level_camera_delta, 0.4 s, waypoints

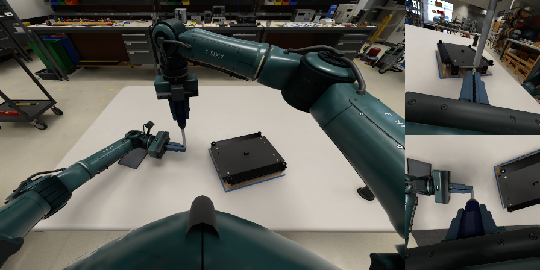R -69 280 369, 0 100 -1, 99 0 17, 29. L -79 447 370, 98 6 -17, -17 -1 -99, 2. Base. Head 0 45. Camera 1295, 0 71 71, 100 0 0

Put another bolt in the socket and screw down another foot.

R500510502500500500472 L500499500500500500502 B500500500 E501500
